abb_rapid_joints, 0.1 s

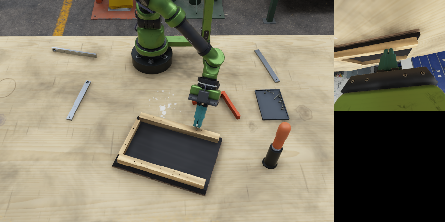R joints 6 38 54 127 -116 72 114, 383 162 62, 61 -22 -76, 34 94 0, 2. Camera 1101 52 983, -64 1 -77, 1 100 0
MoveAbsJ [6.2,37.5,54.0,126.9,-116.2,71.9,114.4], vmax, fine, tool0;
g_MoveTo 1.9;

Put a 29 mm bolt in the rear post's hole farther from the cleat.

MoveAbsJ [6.0,37.9,53.6,127.2,-116.8,72.1,115.0], vmax, fine, tool0;
g_MoveTo 0.0;
